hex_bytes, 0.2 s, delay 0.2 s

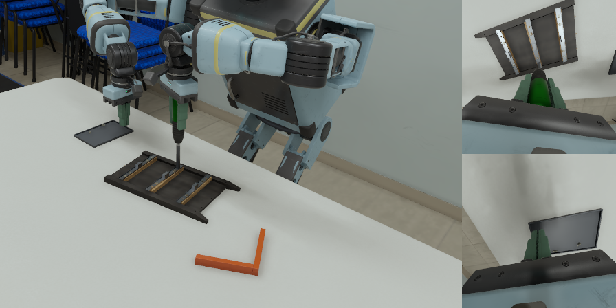R -272 666 1307, 0 100 0, -61 0 -80, 2. L -91 544 1087, 1 100 -2, -53 2 85, 31. Base. Camera 1461, 4 50 87, 100 -8 0

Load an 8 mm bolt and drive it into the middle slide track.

800800800800800800FFF7F28007CF800800800FFF800800800
